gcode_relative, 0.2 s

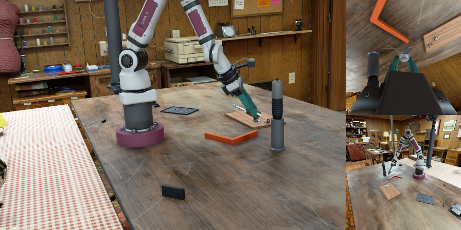R 346 -200 103, 56 0 -83, 47 83 31, 26. Camera -315 -1402 450, 29 92 -25, 95 -32 -7

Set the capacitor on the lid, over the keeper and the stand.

G91 G1 X12.2 Y10.4 Z-1.1 A-2.5 B-2.5 C2.1 S16.1
